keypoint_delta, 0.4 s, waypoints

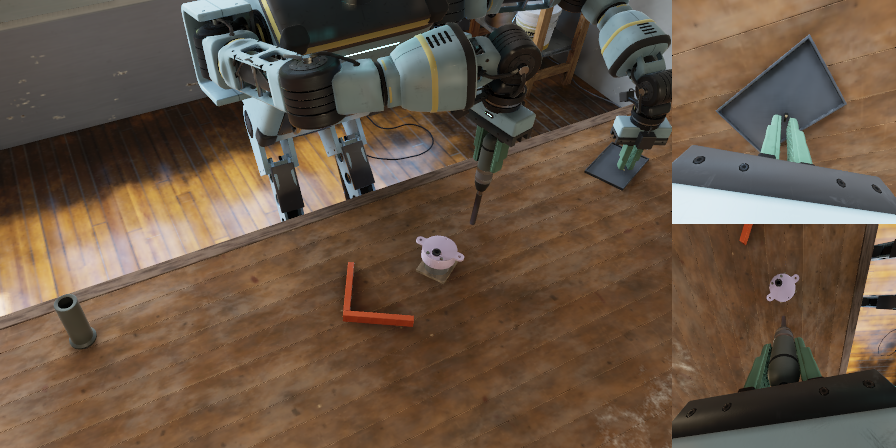R 275 706 849, 1 100 1, -59 0 81, 30. L 691 943 1121, 0 100 0, 100 0 -3, 10. Base. Camera 1727, 1 72 70, 100 -1 0

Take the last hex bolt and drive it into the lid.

R499499498483500528519500479 L500500497500499500500499501 B500500500
